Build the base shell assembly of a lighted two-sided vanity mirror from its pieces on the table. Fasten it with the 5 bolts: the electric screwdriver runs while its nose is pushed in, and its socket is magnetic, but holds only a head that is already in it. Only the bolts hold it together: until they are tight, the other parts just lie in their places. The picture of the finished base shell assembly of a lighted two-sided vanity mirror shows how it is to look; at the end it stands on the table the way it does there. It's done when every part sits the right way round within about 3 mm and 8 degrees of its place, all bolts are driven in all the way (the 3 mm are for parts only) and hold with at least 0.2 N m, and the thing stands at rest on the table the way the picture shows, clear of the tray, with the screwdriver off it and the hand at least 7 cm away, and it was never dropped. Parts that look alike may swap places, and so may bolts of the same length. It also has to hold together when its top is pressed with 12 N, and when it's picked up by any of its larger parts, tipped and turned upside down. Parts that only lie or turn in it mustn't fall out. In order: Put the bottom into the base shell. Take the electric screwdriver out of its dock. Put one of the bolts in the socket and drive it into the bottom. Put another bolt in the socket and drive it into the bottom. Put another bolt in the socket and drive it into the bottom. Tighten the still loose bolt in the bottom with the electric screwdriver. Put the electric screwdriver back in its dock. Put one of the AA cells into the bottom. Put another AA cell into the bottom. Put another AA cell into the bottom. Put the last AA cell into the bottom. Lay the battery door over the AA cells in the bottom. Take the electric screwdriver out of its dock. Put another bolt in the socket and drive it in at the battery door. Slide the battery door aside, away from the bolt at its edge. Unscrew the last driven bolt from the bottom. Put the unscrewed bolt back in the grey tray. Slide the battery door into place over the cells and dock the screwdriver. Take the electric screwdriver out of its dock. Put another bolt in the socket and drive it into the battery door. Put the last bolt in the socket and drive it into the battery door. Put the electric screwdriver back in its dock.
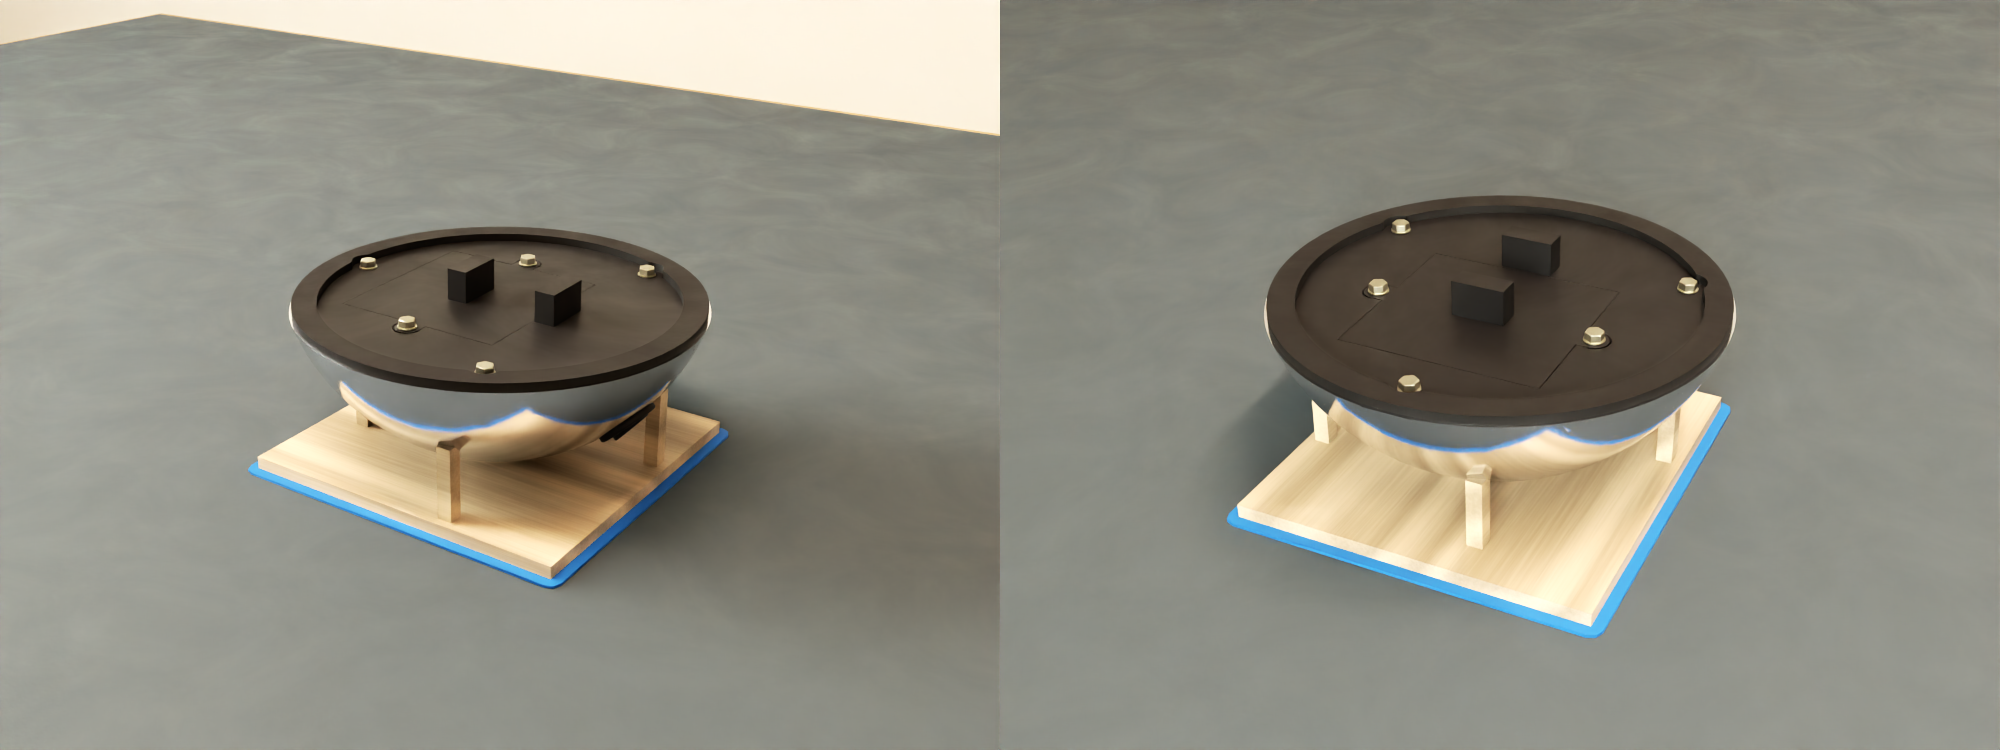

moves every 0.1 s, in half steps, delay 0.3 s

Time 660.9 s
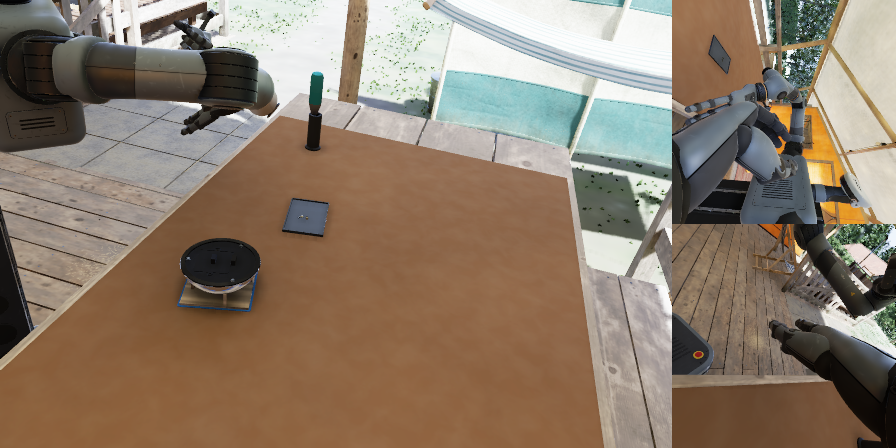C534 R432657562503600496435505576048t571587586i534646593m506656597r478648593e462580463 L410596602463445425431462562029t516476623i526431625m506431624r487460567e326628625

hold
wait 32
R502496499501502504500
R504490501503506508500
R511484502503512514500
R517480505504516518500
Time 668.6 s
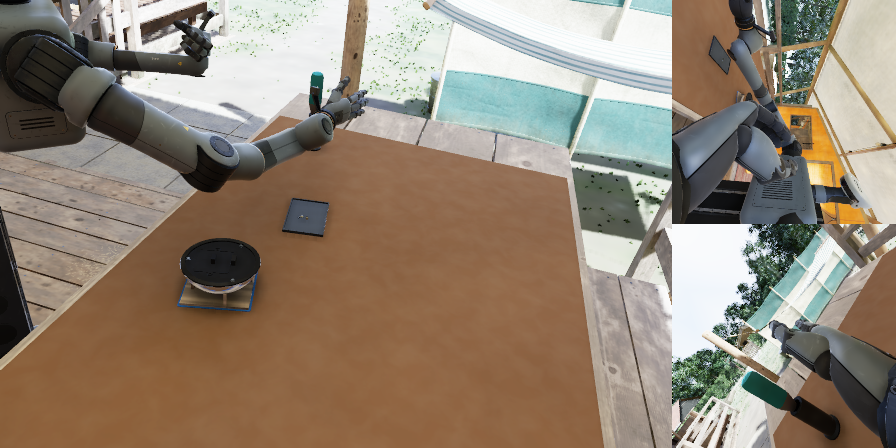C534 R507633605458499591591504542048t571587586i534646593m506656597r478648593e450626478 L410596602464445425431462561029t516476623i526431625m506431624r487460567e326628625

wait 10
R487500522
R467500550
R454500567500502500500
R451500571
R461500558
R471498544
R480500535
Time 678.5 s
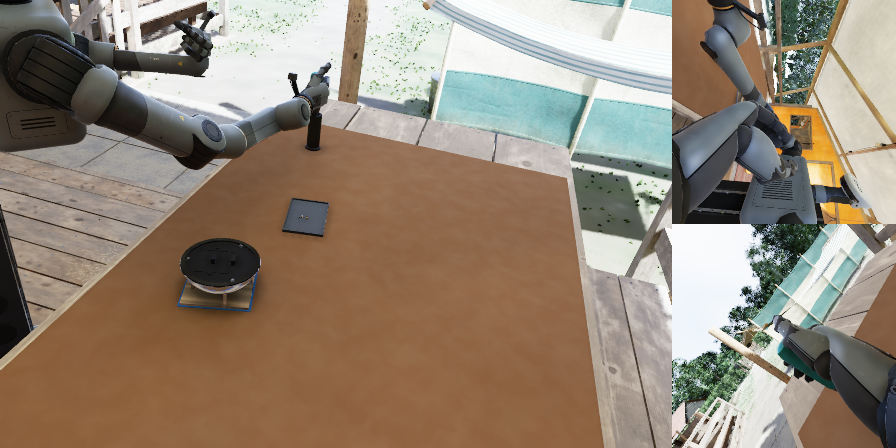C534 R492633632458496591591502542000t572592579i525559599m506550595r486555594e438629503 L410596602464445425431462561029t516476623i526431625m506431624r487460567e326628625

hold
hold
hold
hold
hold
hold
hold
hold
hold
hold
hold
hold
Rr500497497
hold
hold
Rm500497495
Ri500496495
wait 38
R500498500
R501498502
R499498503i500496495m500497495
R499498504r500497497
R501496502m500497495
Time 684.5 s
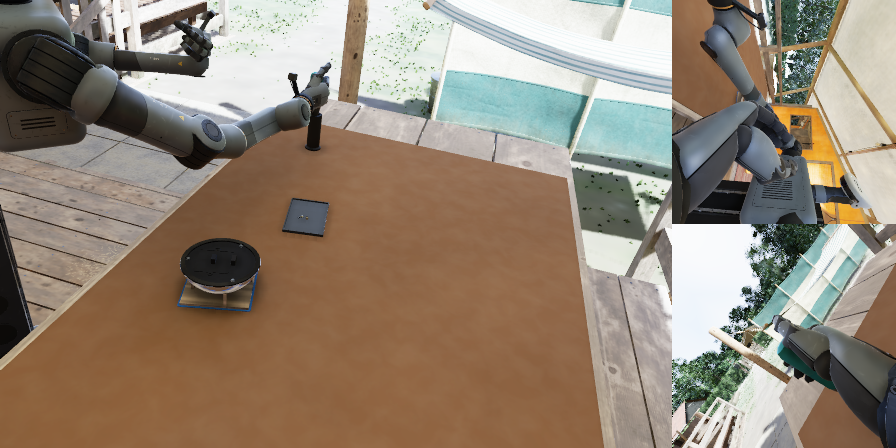C534 R492633633458496591591502542000t572592579i525559598m506550595r486554594e438629504 L410596602464445425431462561029t516476623i526431625m506431624r487460567e326628625

R498492501i500496495
R498486501m500497495r500497497
R500478500
R502462499i500496495m500497495r500497497
R500448500m500497494
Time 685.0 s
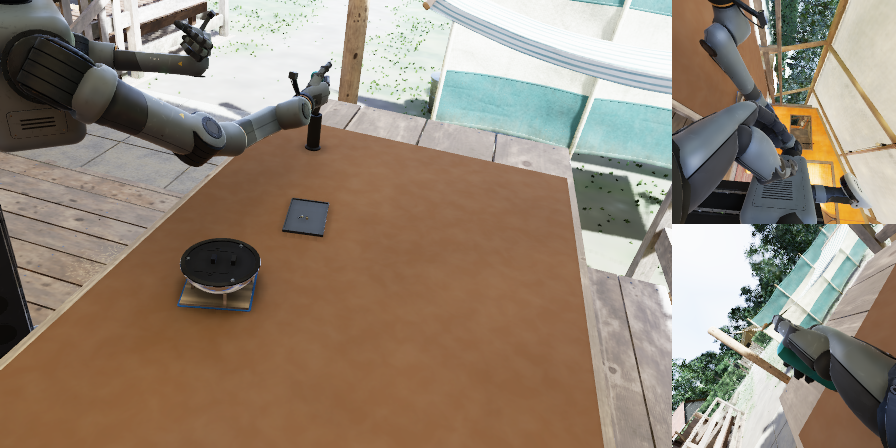C534 R492632634458496591591503542000t572592579i525557598m506548594r486552593e438628505 L410596602464445425431462561029t516476623i526431625m506431624r487460567e326628625

R501434497r500497497
R502422495i500496494
R501414497r500497497
R501416497
R499416496m500498494r500497496
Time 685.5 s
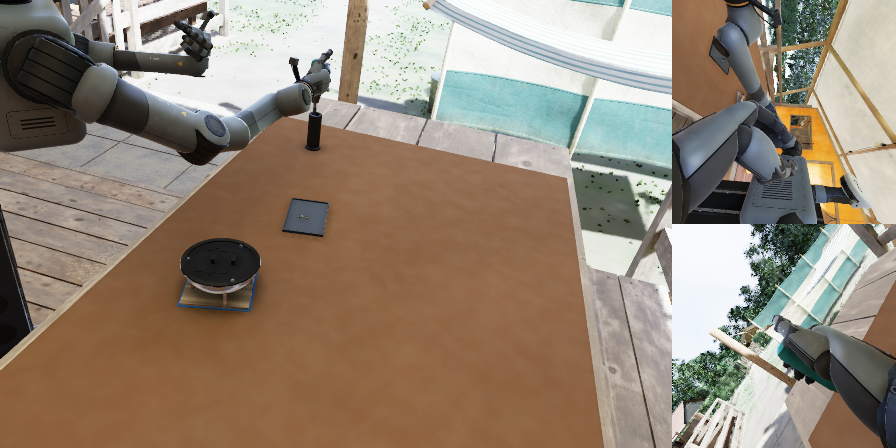C534 R492622634458496591591503542000t572592579i525556598m506547593r487551592e441626503 L410596602464445425431462561029t516476623i526431625m506431624r487460567e326628625

R499418496i500496494m500498494
R497444499m500498495r500498497
R498478501496500499500i500496495m500498495r500498497
Rm500498495r500498497
Ri500497495m500498495r500498497
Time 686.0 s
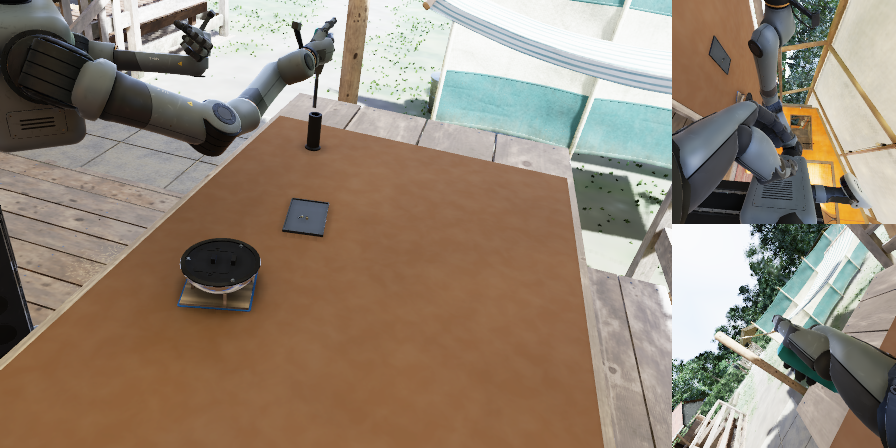C534 R493599634459497591591504541000t572592578i525554597m506544590r487547589e448616500 L410596602464445425431462561029t516476623i526431625m506431624r487460567e326628625

R499496498499500498500i500497494m500498495r500498497
Ri500497494m500498495r500498497
Ri500497494m500498495r500498497 B500500498
R502498493i500497494m500498495r500498497 L503500497 B500500493
R512498481499504498500i500497494m500498495r500498496 L511498490500504500500 B501500483
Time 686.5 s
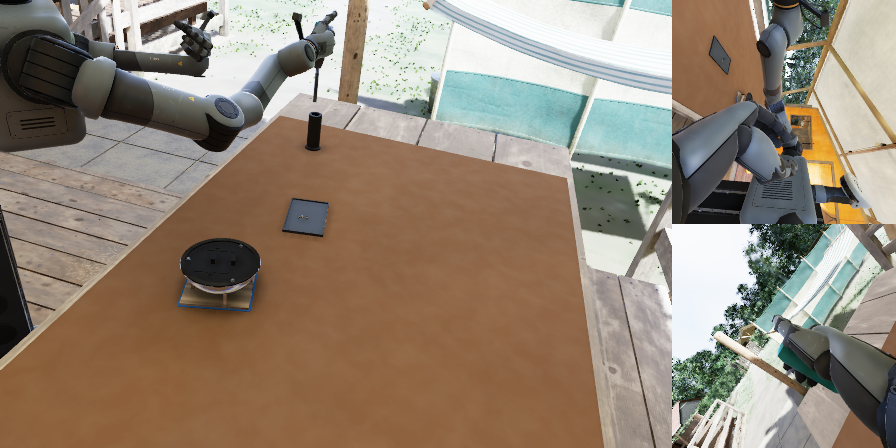C534 R493598634459499591591504541000t572592578i525551596m506541588r487545587e449616500 L410596602464445425431462561029t516476623i526431625m506431624r487460567e326628625

R527498463499508498500i500497494m500498495 L520498480500508500500 B501500471
R538500450498508501500i500497494m500498495r500498496 L529500475500508500500 B500500462
R532498448500508500500i500497494m500498494e510504462 L529500473500508500500 B500500455
R526496453500508500500 L520498474502508499500 B500500447
R521496457499506498500i500497494r500498496 L517498477500506500500 B499500441
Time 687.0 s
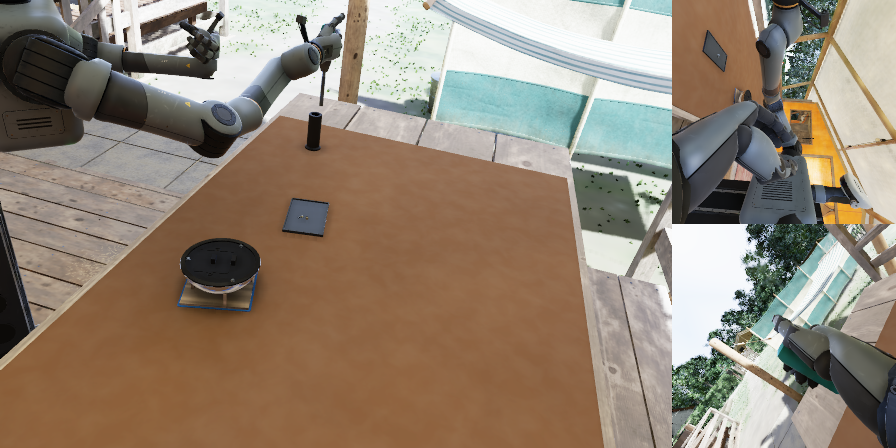C534 R501598624466499594594503534000t572592578i525549595m506539587r487543585e449618492 L417596597458445428435462566029t516476623i526431625m506431624r487460567e335628625

R516498460499504498500m500499494 L515498478500506500500 B499500436
R512498462498506501500 L512498479500506500500 B499500429
R510498462498506501500i500497494m500499494r500498496 L511498477500506500500 B499500424
R507496466 L510500480500504500500 B499500420
R503494471499504498500i500497493m500499494 L505500483502504499500 B499500418
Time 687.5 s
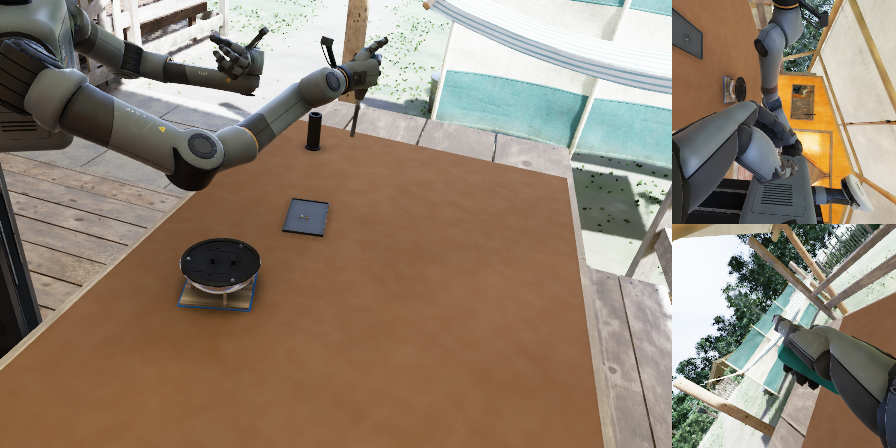C534 R530598570495499600600503505000t572592578i524547594m506537585r487540583e441620455 L441596570438445444458462583029t516476623i526431625m506431624r487460567e375629619

R501498478m500499494r500499496 L502498487 B499500417
R498498488i500497493m500499494r500499496 L499498492500502500500 B499500418
R497494497m500499494 B499500419
R498496505r500499496 L497498503 B499499421
R498496511m500499494r500499496 L496498508500498500500 B499499425
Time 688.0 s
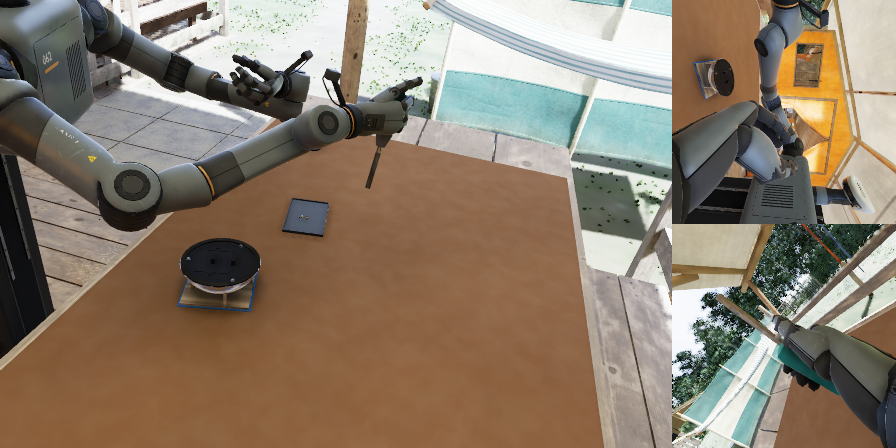C534 R541598510526499597597504474000t572593578i524546594m506536584r487539582e424621430 L456596537424445465485462591029t516476623i526431625m506431624r487460567e404629605

R500496519498498501500 L498500513500496500500 B499499430
R505498526498496501500r500499496 L498500518500496500500 B499499436
R508496533498496501500i500497493m500499494 L499498522500496500500 B499499442
R511498536498496501500r500499496 L500498523500494500500 B498499450
R512498540500494500500 L501500527500492500500 B499499458
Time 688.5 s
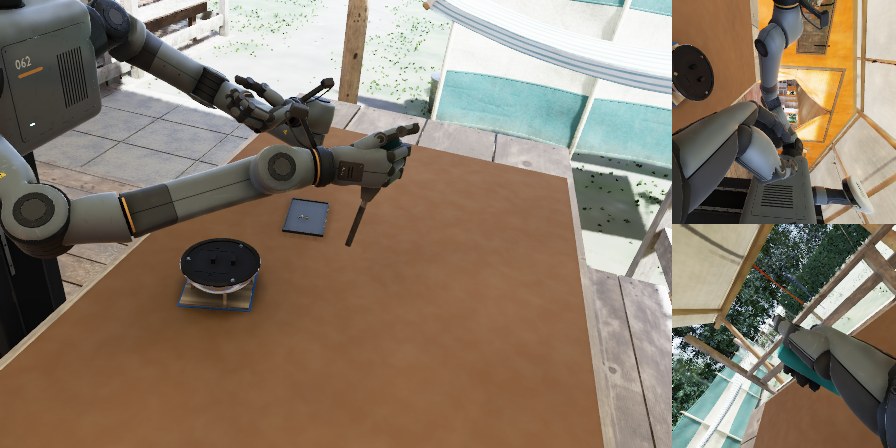C534 R534598454552499586586504448000t572593578i524545593m506535583r487538581e400621410 L460596504418445487511462592029t516476623i526431625m506431624r487460567e430629584

R514496546500494500500m500499494r500499496 L501500532500492500500 B499499466
R519498546499494503500 L503500531500494500500 B499499475
R521498552499492503500r500499495 L506500534500494500500 B499499485
R520496557498492501500m500499494 L505498537498492501500e487492536
R521498552498492501500i500498493 L504500535498492501500
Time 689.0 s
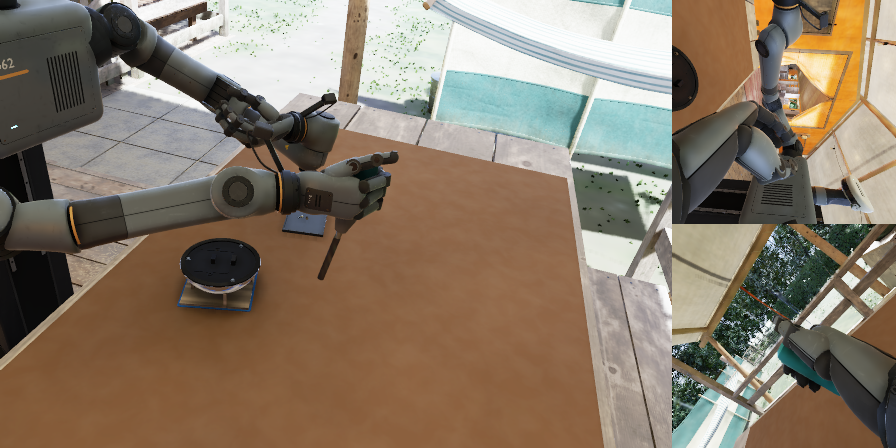C534 R525598430562498578578504438000t572593578i524544593m506534583r488537581e386619406 L459596489417445497523462590029t516476623i526431625m506431624r487460567e439629573

R515498543498494501500 L502498529500494500500
R508496523498496501500m500499494r500499495 L502498516500496500500
R501498508 L500500506
Ri500498493 L498500501
Rm500499493
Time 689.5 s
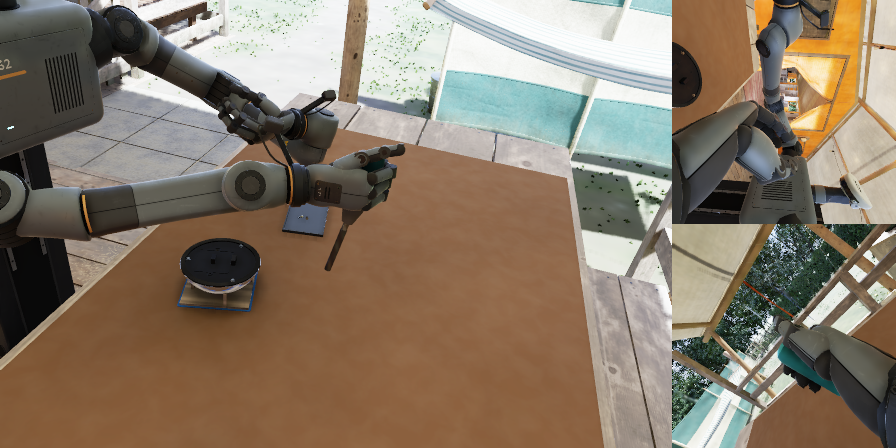C534 R529598440558498581581504442000t572593578i524544593m506534582r488536580e390616411 L459596495417445494519462591029t516476623i526431625m506431624r487460567e437628580

L498498501
Ri500498493
hold
Rr500499495 B500500500
hold
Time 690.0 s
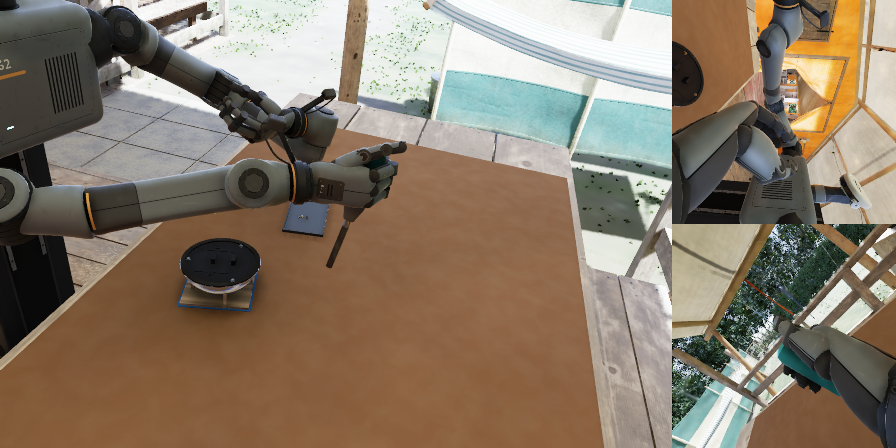C534 R529598440558499581581504442000t571593578i524543593m506533582r488536580e390616411 L459596495417444494518462591029t516476623i526431625m506431624r487460567e437628580

hold
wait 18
Lt500502501i500496501m500502499
Lt500512502i501485503m500514490
Lt500525501i502477502m500521475
Lt501531498i503471498m500522459
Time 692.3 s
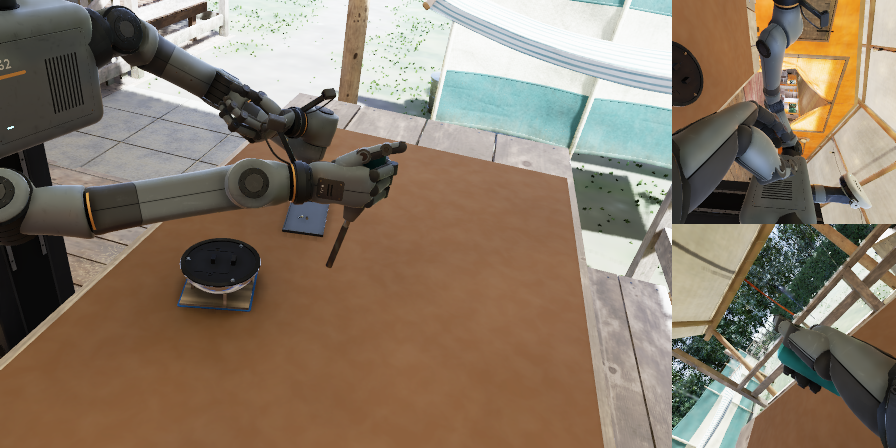C534 R529598440558499581581504442000t571593578i524543592m506533582r488535580e390616411 L459596495417444494519462591029t516476623i526431625m506431624r487460567e437628580

Lt501525496i502478496m500512464
Lm500502480
Lm500500492
Lt500502500m500500496
Lt500501500
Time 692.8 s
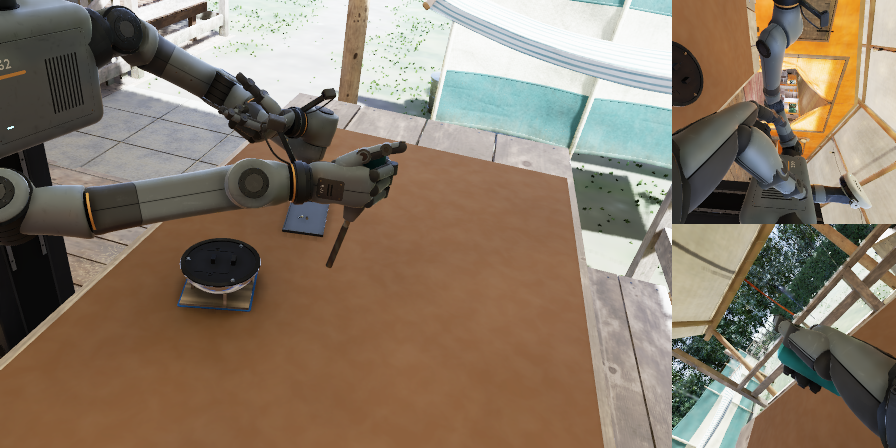C534 R529598440558499581581504442000t571593578i524543592m506533582r488535580e390616411 L459596495417444494519462591066t517509623i529397624m506456580r487460567e437628580

hold
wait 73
R498496501
R490484501
R481468500
R477466500497492499500
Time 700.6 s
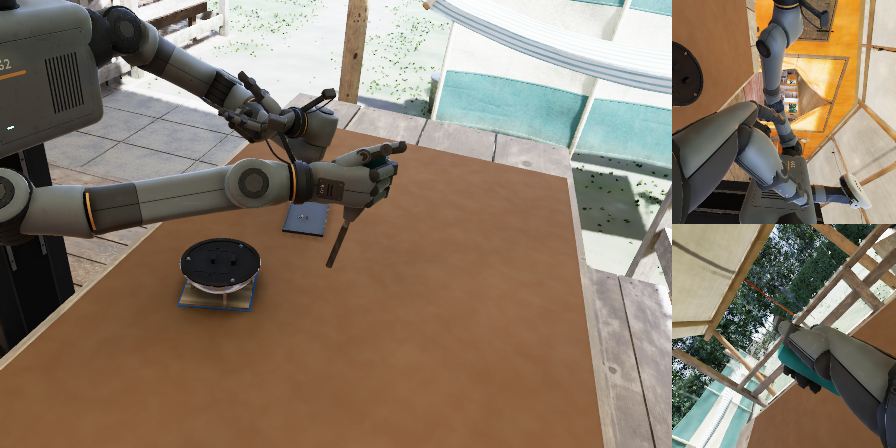C534 R529598440558499581581504442000t571593578i524543592m506533582r488535580e390616411 L459596495417444494519462591071t517513622i529394623m506456575r487460567e437628580

R475472502496480495500
R473478503497472491500
R471478502496470489500
R467480501495468487500
R461480503495466487500i500498493
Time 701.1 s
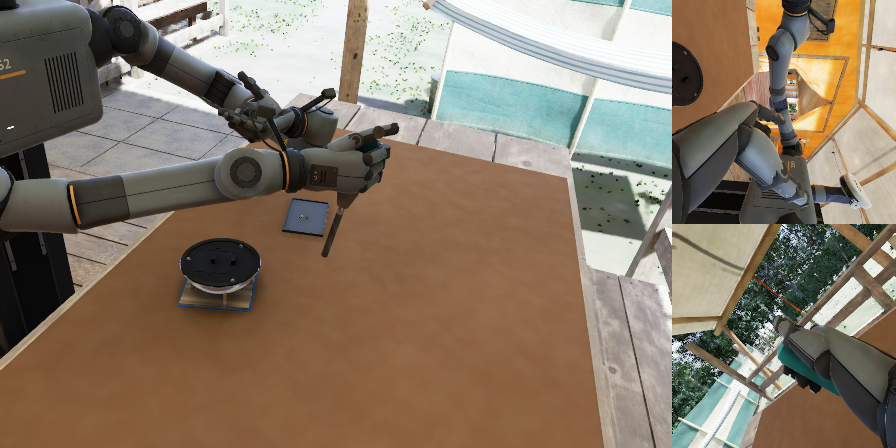C534 R523591441548497588588499452000t571593578i524543592m506533582r488535579e387606401 L459596495417444494518462591071t517513622i529394623m506456575r487460567e437628580

R460482508497466484500
R460482512496466482500
R455486518496468482500
R452486521498468482500
R448488527501468478500
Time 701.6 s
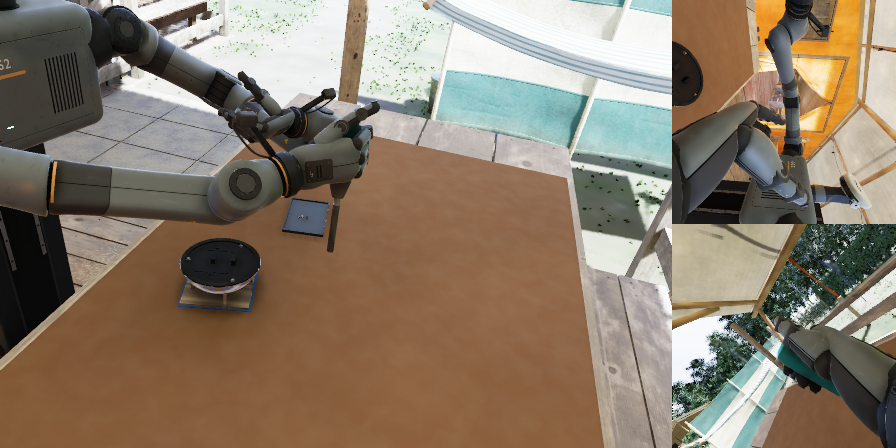C534 R514586444522494597596486477000t571593578i524543592m506533582r488535579e387592397 L459596495417445494518462591071t517513622i529394623m506456575r487460567e437628580

R445490530503470478500
R439496532505472477500
R433498532506474475500
R420504537509478471500
R411508542511484471500r500499495
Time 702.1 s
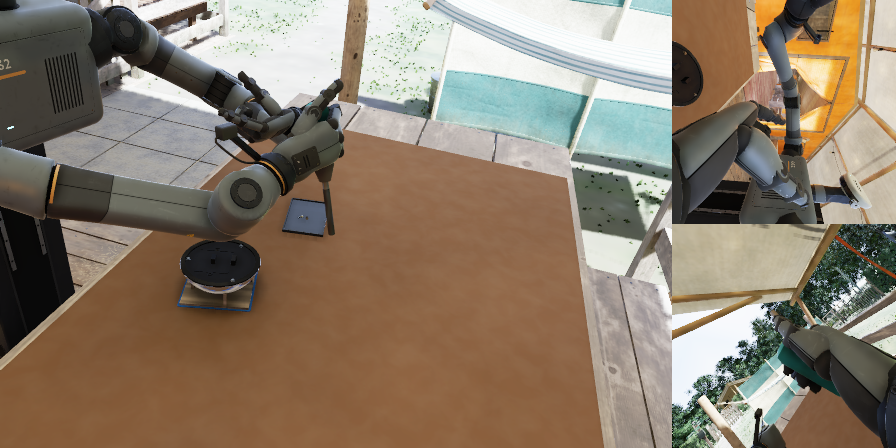C534 R499583451493492599595468504000t571593578i524543592m506533582r488535579e388592397 L459596495417444494519462591071t517513622i529394623m506456575r487460567e437628580

R408516546513492472500 L501496502499498504500
R408520546516500473500 L503494503497494510500
R410526545517512475500 L506496498497490516500
R412528544518520479500i500498492 L507498491497488522500
R422528536515526482500 L510496481499486526500
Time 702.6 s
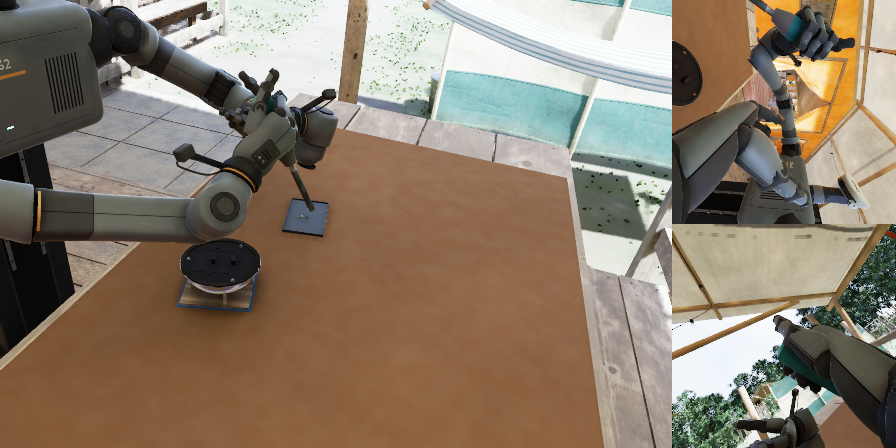C534 R473586462478484596582443510000t571593578i524543592m506533581r488535579e378605391 L460596495419442493518464592071t517513622i529394623m506456575r487460567e436629580

R432528531512530485500 L515494469502484529500
R443530525511532490500m500500493 L519494457509484531500
R450530520509532490500r500499495 L520492448513484531500
R455526516507532491500 L522494441515484531500
R459524517506534494500 L522498437519484529500t500496501i500504501
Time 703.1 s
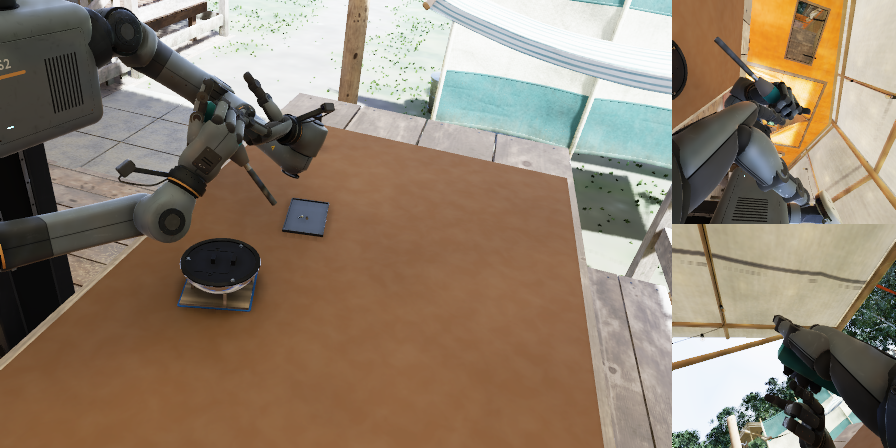C534 R454594471500473596571432481000t571593578i524542592m506532581r488534579e357629392 L465594488437424482514467593071t517513622i529394623m506456575r487460567e431634580

R466524517504534494500m500500493 L521502433523484528500t500499500i500501500e505498496
R469520515502534495500e441554555 L520508436527486527500t500497501i500503501
R473520514502534495500 L517520445528486524500t500500501i500500501
R475518513502534495500r500499495 L515530459530486523500t500496501i500504501
R481514513501530497500 L513538470531488521500
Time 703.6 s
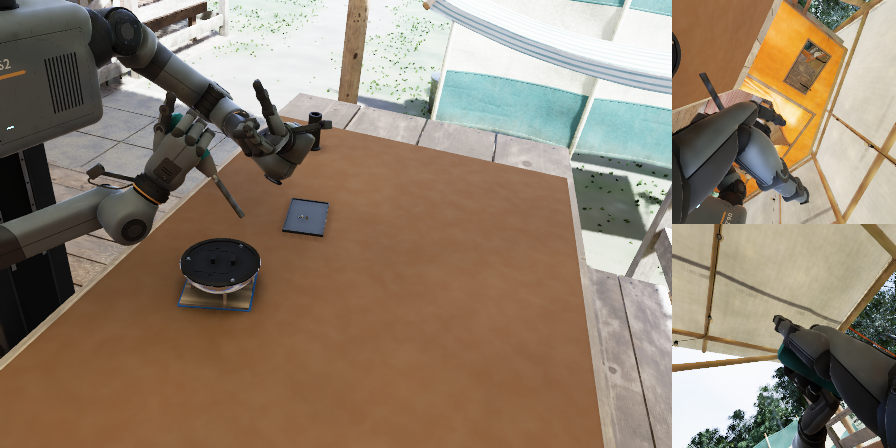C534 R444600474526467591559430458000t571593578i524542592m506532581r488534578e342644402 L472594472460416463511456589068t517511622i529397624m506456575r487460567e431636578

R485512512502526499500i500498492 L512542474534488518500t500499500i500501500
R488510508499522498500m500500493 L509544478533490516500t500496501i500501499
R493508505499520498500 L509546478533490516500t500494501i500501499
R497504503499514498500 L507548483535490515500i500502499
R497502503500510500500r500500495 L506548487536490513500t500496502m500500499r500500499
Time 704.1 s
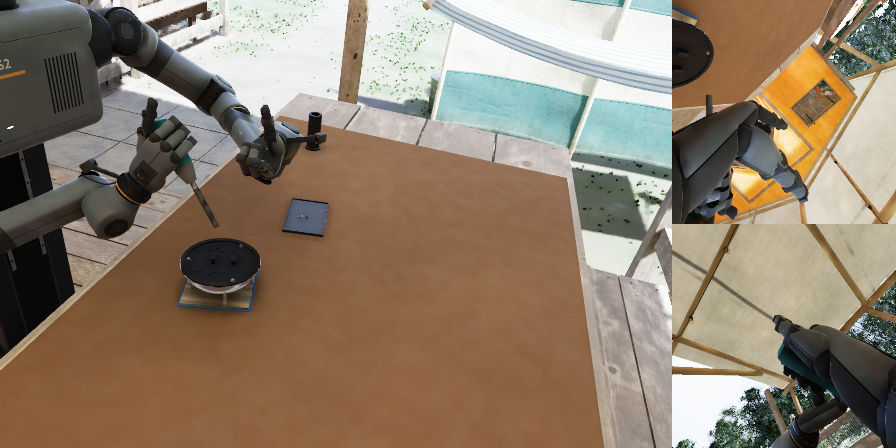C534 R439605476550464579542431442000t571593578i524542592m506532580r488533578e328656419 L477604461482424438512435575062t517508623i528404626m506456575r487460567e432632581

R499502503498506501500 L505550490536490511500t500486503i500509501m500500497r500500497
L506550492536492511500t500481503i499515501
L505550496537492508500t500475501i498521500m500500497r500500497
L506552500537492508500t501479499i499517498m500500497r500500497
L506550506537492508500i500508498m500500497r500500497
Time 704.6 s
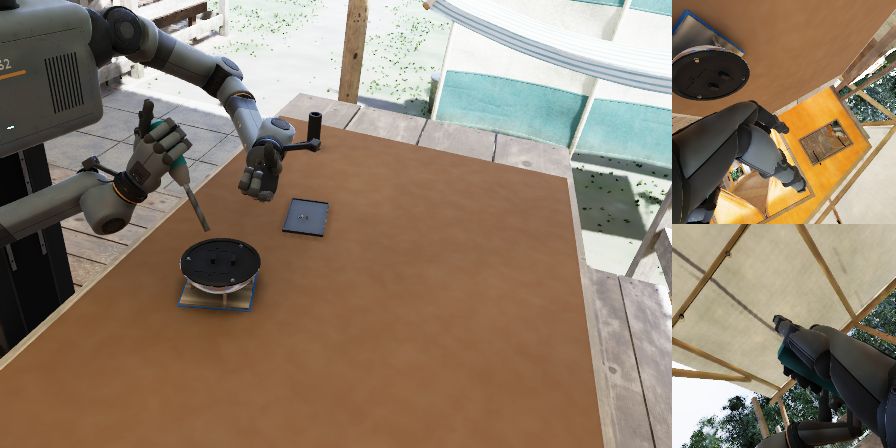C534 R439606476558464573535430438000t571593578i524542592m506532580r488533578e324658427 L480618456498446416516417553043t517495626i527416628m506456573r487460565e436622586

L505544509537492508500t500493499i500501498m500500497r500500497
L504536511538492506500t500498500m500500497r500500497
L505526515538492506500m500500497
L507520519538492506500t500499499m500500497r500499497
L506520521538494506500t500497497i500501498m500500497e519402476
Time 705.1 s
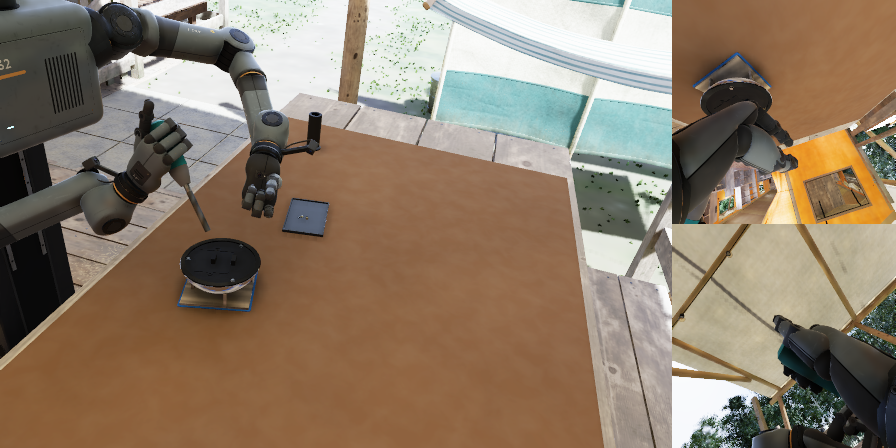C534 R439606476557464573535430438000t571593578i524542592m506532580r488533578e324658427 L482634457509481402521404521007t518471626i525438627m506456568r487460560e445600587

L507520525538494506500t500495496i500503497m500500497r500499498
L508520529537492504500t501494495i500507495r500499498
L509522531539492503500i500504497m500499498r500499499
L507520531540492505500r500499499
L506520536538492506500t500501500i500499500r500498500
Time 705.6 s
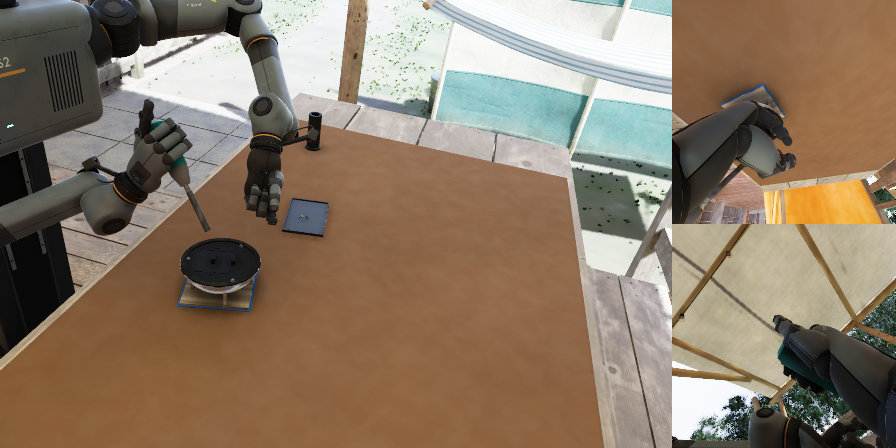C534 R439606476557464573535430438000t571593578i524542592m506532580r488533578e324657427 L484641463517515403525404489001t518465622i525441623m506456563r487459556e449577582

L506522540537492504500t500501500r500499499
L507522550539492503500r500499500
L506522559539492503500
L504522564537492504500
L505524566537490504500t500497499i500503499m500500501
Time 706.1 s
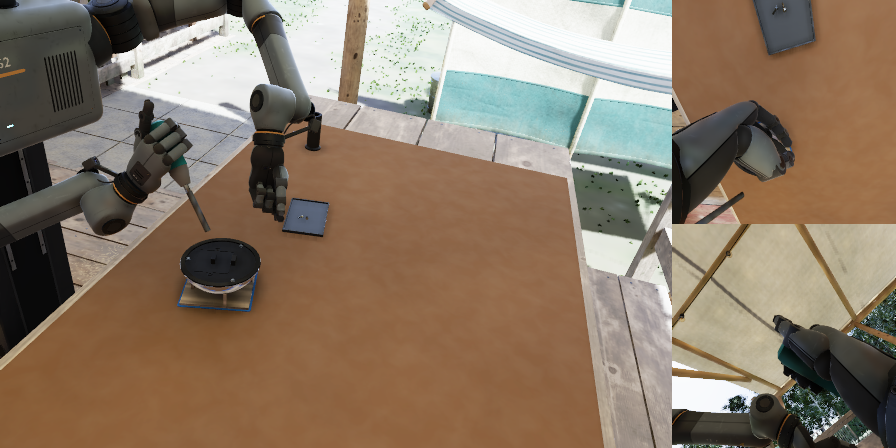C534 R439606476557464573535430438000t571593578i524542592m506532580r488533578e324657427 L486647473523545414530412462000t519464620i525442621m506455562r486457555e450567578

L505524566538490506500t500496498i500504498
L501524563538490506500r500501501
L501524561538490506500i500501499
L501524557538490506500e509490471
L502526552538490506500t500501500
